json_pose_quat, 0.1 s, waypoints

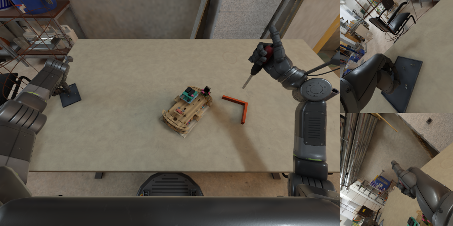R 510 -267 322, 25 96 9, 96 -26 8, 0, tips 67 94 79, 22 34 73, 5 29 63, -11 28 64, -30 56 80. L 578 582 13, 0 0 -100, -11 -99 0, 0, tips 18 -41 106, 19 -54 107, 6 -43 69, -10 -41 61, -21 -40 55. Base. Head 0 55. Camera 91 0 590, 53 0 -85, 0 -100 0
{"right": {"position": [0.510, -0.267, 0.322], "rotation": [0.427, -0.515, -0.434, -0.604], "gripper": 0.000, "thumb": [0.067, 0.094, 0.079], "index": [0.022, 0.034, 0.073], "middle": [0.005, 0.029, 0.063], "ring": [-0.011, 0.028, 0.064], "little": [-0.030, 0.056, 0.080]}, "left": {"position": [0.578, 0.582, 0.013], "rotation": [0.000, 0.998, -0.055, 0.000], "gripper": 0.000, "thumb": [0.018, -0.041, 0.106], "index": [0.019, -0.054, 0.107], "middle": [0.006, -0.043, 0.069], "ring": [-0.010, -0.041, 0.061], "little": [-0.021, -0.040, 0.055]}, "base": [0.000, 0.000, 0.000], "head": [0.001, 0.959]}

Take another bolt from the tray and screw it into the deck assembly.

{"right": {"position": [0.510, -0.268, 0.323], "rotation": [0.426, -0.516, -0.435, -0.603], "thumb": [0.064, 0.095, 0.079], "index": [0.022, 0.035, 0.072], "middle": [0.005, 0.031, 0.061], "ring": [-0.012, 0.031, 0.062], "little": [-0.030, 0.057, 0.081]}, "left": {"position": [0.578, 0.572, 0.083], "rotation": [-0.003, 0.998, -0.055, -0.001], "thumb": [0.018, -0.042, 0.105], "index": [0.019, -0.054, 0.108], "middle": [0.006, -0.044, 0.070], "little": [-0.021, -0.040, 0.054]}, "head": [-0.008, 0.958]}
